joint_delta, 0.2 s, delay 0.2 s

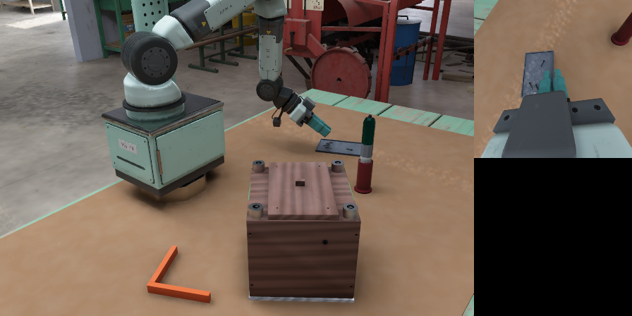R joints -69 58 9 119 51 -55 -9, 241 430 83, 69 37 -62, 47 -88 0, 9. Camera 890 -694 634, -61 66 -45, 75 66 -4

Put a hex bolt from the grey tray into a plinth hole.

R455575500413535463490501
